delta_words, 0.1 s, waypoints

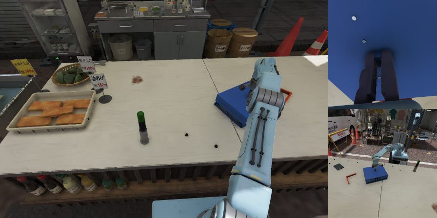R 505 608 694, 1 100 0, -49 0 87, 7. Base. Camera 708, 0 72 70, 100 0 0

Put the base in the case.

R right 3 down 1 away 1 tipaway 0 close 7 B500499500
